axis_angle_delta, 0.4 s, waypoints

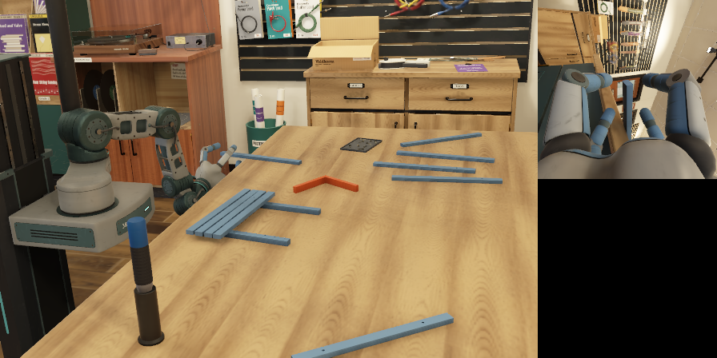R 190 655 762, 20 91 36, 63 -40 66, 73, tips 0 -46 158, 46 0 157, 0 46 158, -46 0 157. Base. Camera 1007 -1332 1400, -30 90 -32, 95 30 -5

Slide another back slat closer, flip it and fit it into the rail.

position: -0.2 -0.9 0.6; rotation: -0.98 0.22 -0.01 27.9; gripper: 7.4; thumb: 0.0 0.0 0.0; ring: 0.0 0.0 0.0
base: 0.0 0.0 0.0
